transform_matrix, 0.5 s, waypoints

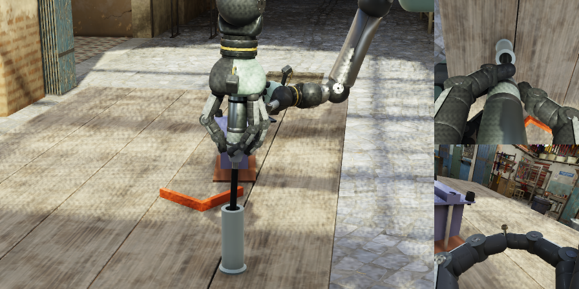R 491 -215 126, 70 71 10, 64 -68 36, 0, tips 0 -8 128, 23 93 137, 0 5 130, -23 89 139. L 389 540 227, 4 5 -100, 100 0 4, 24, tips 0 19 144, 23 0 145, 0 -23 147, -23 3 142. Camera 193 1647 568, 19 -94 -29, -98 -20 -1
right matrix: -0.320 0.643 0.696 0.491 0.186 -0.678 0.712 -0.215 0.929 0.357 0.097 0.126; gripper: 0.000; thumb: 0.000 -0.008 0.128; index: 0.023 0.093 0.137; middle: 0.000 0.005 0.130; ring: -0.023 0.089 0.139
left matrix: -0.001 0.999 0.038 0.389 0.999 -0.001 0.048 0.540 0.048 0.038 -0.998 0.227; gripper: 0.024; thumb: 0.000 0.019 0.144; index: 0.023 0.000 0.145; middle: 0.000 -0.023 0.147; ring: -0.023 0.003 0.142

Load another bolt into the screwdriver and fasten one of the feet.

right matrix: -0.318 0.643 0.697 0.491 0.186 -0.678 0.711 -0.215 0.929 0.356 0.096 0.126; thumb: 0.000 -0.005 0.126; index: 0.023 0.094 0.136; middle: 0.000 0.002 0.130; ring: -0.023 0.088 0.140
left matrix: 0.066 0.960 0.273 0.419 0.998 -0.063 -0.020 0.524 -0.002 0.274 -0.962 0.269; gripper: 0.010; thumb: 0.000 0.000 0.135; index: 0.023 0.001 0.144; middle: 0.000 -0.002 0.138; ring: -0.023 0.004 0.143
